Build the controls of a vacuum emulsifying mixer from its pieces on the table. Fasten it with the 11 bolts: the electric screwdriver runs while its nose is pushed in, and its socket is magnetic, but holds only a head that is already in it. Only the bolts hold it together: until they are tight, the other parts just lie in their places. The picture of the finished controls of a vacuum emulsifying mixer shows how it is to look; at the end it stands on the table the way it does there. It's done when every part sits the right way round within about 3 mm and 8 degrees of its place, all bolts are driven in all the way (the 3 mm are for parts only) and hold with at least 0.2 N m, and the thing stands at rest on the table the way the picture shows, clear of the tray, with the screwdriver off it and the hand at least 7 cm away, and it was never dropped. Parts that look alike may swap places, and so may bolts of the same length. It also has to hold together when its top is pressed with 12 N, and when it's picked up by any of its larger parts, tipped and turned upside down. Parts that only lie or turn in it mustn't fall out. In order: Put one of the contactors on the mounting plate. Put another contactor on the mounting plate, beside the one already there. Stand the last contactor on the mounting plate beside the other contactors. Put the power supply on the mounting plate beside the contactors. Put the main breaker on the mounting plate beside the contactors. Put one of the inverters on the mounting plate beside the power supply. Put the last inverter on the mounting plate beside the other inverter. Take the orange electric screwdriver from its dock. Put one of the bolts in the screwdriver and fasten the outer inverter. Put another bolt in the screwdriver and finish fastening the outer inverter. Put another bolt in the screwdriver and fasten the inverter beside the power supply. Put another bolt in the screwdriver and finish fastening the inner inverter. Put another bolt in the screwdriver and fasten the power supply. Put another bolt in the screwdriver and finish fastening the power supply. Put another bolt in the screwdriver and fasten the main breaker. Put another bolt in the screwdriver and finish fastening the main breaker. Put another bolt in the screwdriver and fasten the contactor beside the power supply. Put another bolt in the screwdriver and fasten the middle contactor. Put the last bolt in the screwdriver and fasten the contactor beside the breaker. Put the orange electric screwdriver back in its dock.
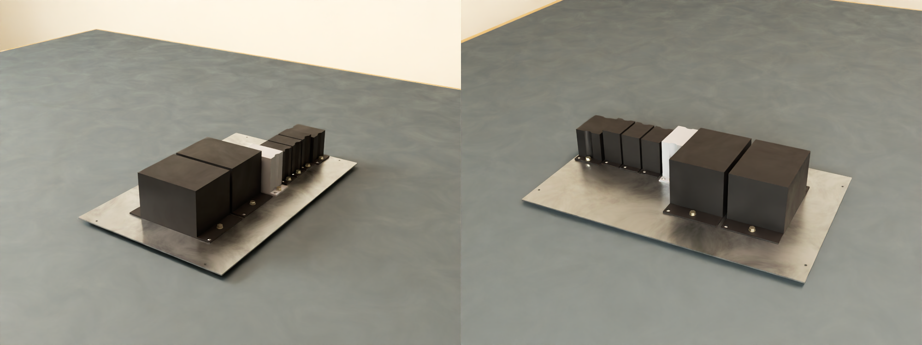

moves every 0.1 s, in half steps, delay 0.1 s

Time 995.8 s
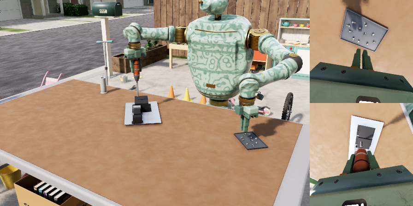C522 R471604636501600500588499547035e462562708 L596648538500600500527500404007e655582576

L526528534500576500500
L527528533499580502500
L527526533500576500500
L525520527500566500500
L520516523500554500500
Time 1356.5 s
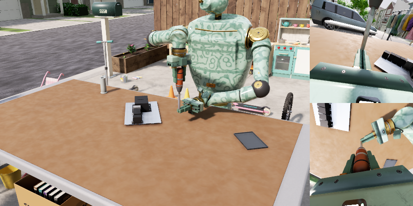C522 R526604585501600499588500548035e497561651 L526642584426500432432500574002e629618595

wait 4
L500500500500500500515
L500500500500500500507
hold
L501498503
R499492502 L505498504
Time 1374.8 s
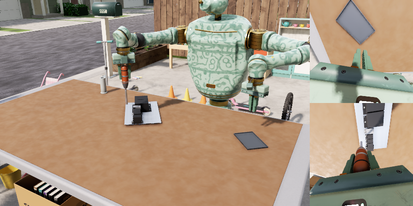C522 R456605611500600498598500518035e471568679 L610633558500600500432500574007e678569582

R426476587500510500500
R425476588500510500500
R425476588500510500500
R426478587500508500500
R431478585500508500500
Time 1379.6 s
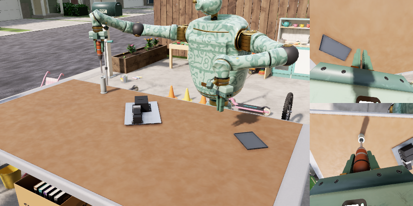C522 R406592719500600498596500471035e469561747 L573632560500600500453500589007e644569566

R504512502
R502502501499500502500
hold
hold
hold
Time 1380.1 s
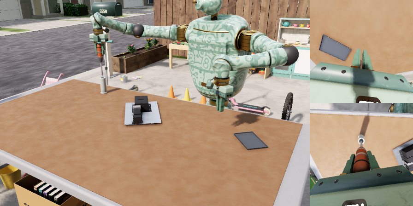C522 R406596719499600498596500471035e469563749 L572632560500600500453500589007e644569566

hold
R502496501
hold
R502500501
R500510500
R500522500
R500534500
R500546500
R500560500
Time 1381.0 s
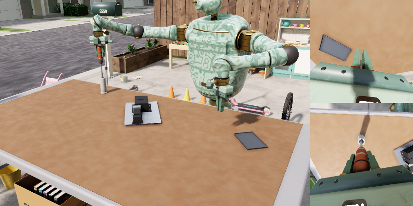C522 R406600719499600498596500471035e469565750 L572632560500600500453500589007e644569566

R499568502
R501570503
R501566503
R502552501
R503536499
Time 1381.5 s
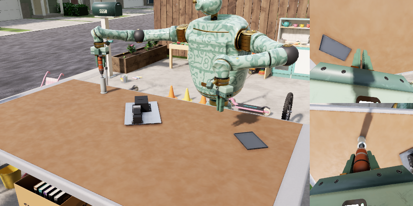C522 R406618719500600498596500471035e470573753 L572632560500600500453500589007e644569566

R503524499
R500516500
R500508500
hold
hold
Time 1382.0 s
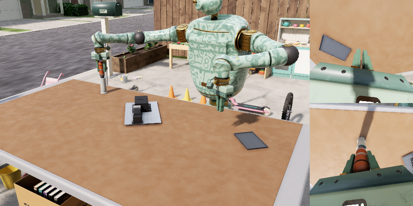C522 R406625719500600498596499471035e470576753 L573632560500600500453500589007e644569566

hold
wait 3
R498502499499500502533
hold
R499500502
hold
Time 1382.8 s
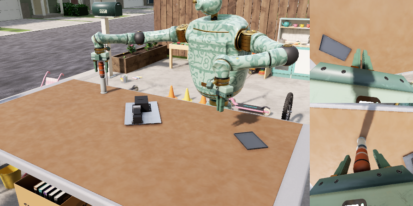C522 R406626718500600498596500471068e470576752 L572633560500600500453500588007e644569566

R502496501
R502490501
R500478500
R500458500
R503440499
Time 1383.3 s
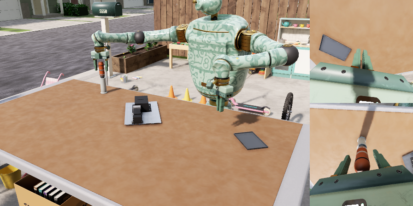C522 R406622719499600498596500471068e470575753 L573632560500600500453500589007e644569566

R503422499
R503414499
R503420499
R500434500
R499454502
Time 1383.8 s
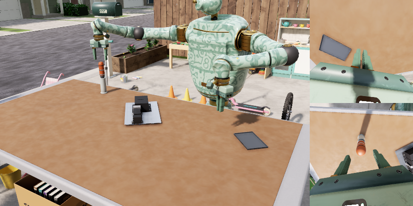C522 R406603718499600498596500471068e469568751 L573632560500600500453500588007e644569566

R502472501
R502488501
hold
hold
hold
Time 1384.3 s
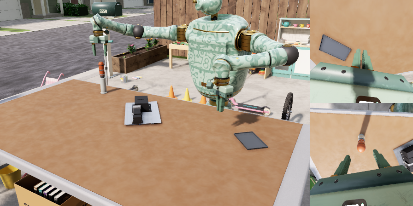C522 R406598719499600498596500471068e469565749 L573632560500600500453500589007e644569566

hold
hold
hold
hold
hold
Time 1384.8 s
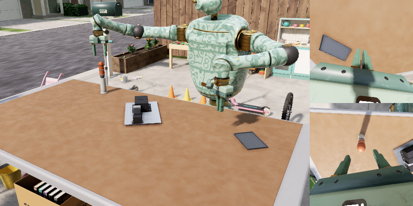C522 R406598718499600498596500471068e469565749 L573632560500600500453500589007e644569566

hold
hold
hold
hold
hold
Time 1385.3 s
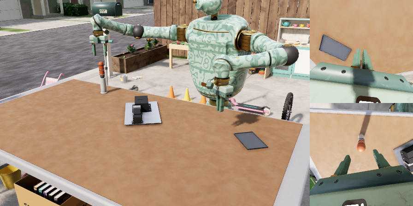C522 R406598718499600498596500471068e469565749 L573632560500600500453500589007e644569566

done
